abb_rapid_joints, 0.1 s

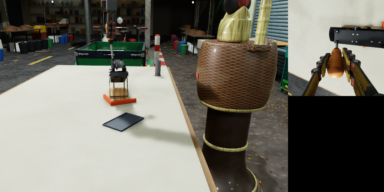R joints -9 26 15 88 -22 50 8, 672 23 324, 10 -28 -96, -25 92 -30, 36. Torso joints 306. Base. Camera 454 1289 400, 3 -95 -31, -100 -3 1
MoveAbsJ [-9.3,25.9,15.1,88.4,-22.1,49.7,8.1], vmax, fine, tool0;
g_MoveTo 36.3;
Set_torso [306.0];
Set_base [0.0,0.0,0.0];

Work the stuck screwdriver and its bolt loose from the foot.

MoveAbsJ [-9.4,26.6,16.3,89.3,-22.9,48.0,8.9], vmax, fine, tool0;
g_MoveTo 19.4;
Set_torso [305.1];
Set_base [0.1,0.1,0.0];
